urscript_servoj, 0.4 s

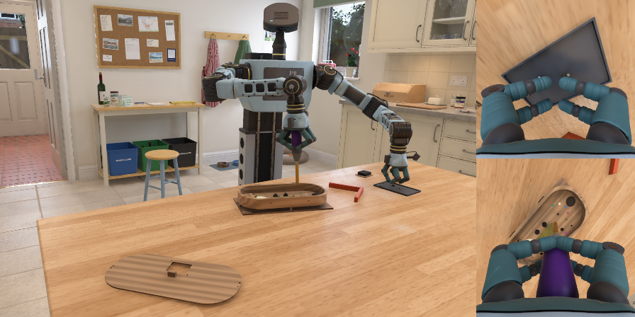R joints 80 35 -78 83 84 -91 9, 543 -144 945, 2 9 -100, 77 63 7, 0, tips 19 -5 106, 19 7 106, -19 15 108, -19 -14 108. L joints 45 46 -55 80 60 -84 -168, 514 316 777, 0 2 -100, 97 -23 0, 8, tips 19 12 109, 19 -12 109, -19 -12 109, -19 12 109. Torso joints 690. Base. Camera 1630 -737 1228, -91 32 -25, 33 94 2
servoj([1.4037, 0.6029, -1.3671, 1.4546, 1.4612, -1.5805, 0.1492]) # right
rq_move(255) # right
set_thumb([0.019, -0.005, 0.106]) # right
set_index([0.019, 0.007, 0.106]) # right
set_middle([-0.019, 0.015, 0.108]) # right
set_ring([-0.019, -0.014, 0.108]) # right
servoj([0.7817, 0.8068, -0.9570, 1.3952, 1.0392, -1.4741, -2.9246]) # left
rq_move(237) # left
set_thumb([0.019, 0.012, 0.109]) # left
set_index([0.019, -0.012, 0.109]) # left
set_middle([-0.019, -0.012, 0.109]) # left
set_ring([-0.019, 0.012, 0.109]) # left
set_torso([0.690])
set_base([0.000, 0.000, 0.0000])

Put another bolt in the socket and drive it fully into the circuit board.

servoj([1.4577, 0.3914, -1.4057, 1.5362, 1.4556, -1.6726, 0.5143]) # right
set_thumb([0.019, 0.002, 0.100]) # right
set_index([0.019, -0.004, 0.096]) # right
set_middle([-0.019, -0.001, 0.095]) # right
set_ring([-0.019, 0.001, 0.096]) # right
servoj([0.7818, 0.8077, -0.9562, 1.3968, 1.0402, -1.4751, -2.9243]) # left
set_base([0.000, 0.000, -0.0002])
